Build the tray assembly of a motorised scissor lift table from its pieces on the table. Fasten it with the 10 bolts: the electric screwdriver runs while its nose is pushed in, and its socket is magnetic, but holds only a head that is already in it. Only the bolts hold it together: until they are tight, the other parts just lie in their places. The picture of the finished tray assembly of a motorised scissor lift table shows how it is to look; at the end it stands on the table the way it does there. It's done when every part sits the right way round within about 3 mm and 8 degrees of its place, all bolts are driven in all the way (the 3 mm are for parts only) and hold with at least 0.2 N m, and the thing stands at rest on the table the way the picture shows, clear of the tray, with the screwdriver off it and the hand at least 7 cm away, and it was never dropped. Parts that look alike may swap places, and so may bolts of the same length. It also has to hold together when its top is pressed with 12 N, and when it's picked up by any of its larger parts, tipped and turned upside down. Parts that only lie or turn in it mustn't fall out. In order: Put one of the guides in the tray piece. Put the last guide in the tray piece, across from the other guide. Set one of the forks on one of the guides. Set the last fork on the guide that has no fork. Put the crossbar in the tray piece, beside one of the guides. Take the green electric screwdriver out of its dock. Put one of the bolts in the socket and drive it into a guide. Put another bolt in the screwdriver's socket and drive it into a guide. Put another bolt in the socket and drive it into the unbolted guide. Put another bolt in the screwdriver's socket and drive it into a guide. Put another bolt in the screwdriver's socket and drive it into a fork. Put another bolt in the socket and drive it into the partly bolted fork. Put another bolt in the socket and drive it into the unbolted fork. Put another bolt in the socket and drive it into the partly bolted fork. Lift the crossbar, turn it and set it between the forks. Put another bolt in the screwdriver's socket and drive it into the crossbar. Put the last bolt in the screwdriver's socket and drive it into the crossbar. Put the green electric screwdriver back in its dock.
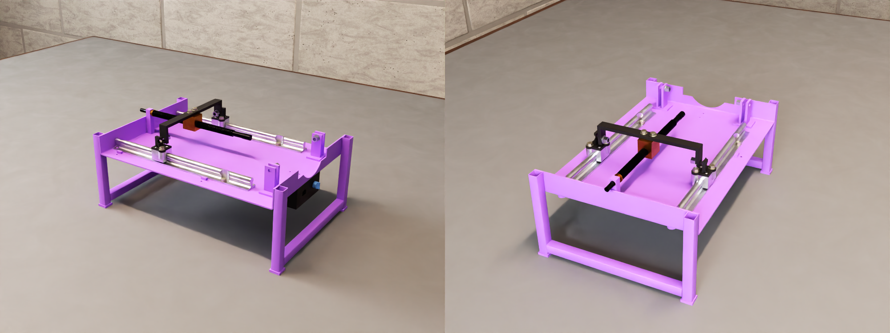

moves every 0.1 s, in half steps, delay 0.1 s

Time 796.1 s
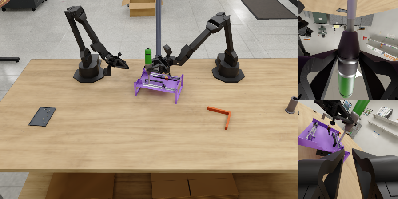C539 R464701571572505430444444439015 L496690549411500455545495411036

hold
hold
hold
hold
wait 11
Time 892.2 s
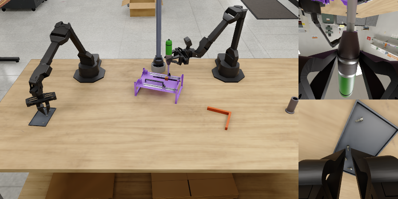C539 R356735509504600502408504461011 L524688571408499462538495408036

R498518498 L510406506491500522500
R498518500 L508420504
L502452500
R498502498 L500466500496500510500
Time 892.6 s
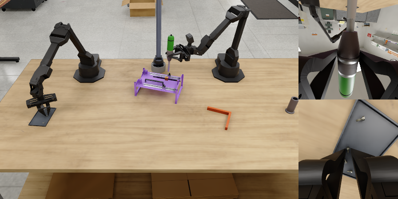C539 R356738509504600502408504460011 L526682572408494462539495408036

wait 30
R498498496
R498494496
R498492494498500500489
hold
hold
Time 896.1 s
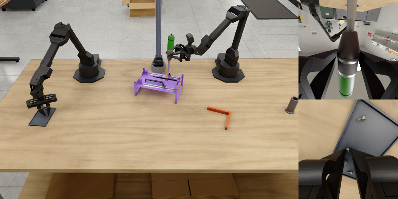C539 R356738509504600502408504460006 L526681572408493462539495408036

hold
hold
hold
hold
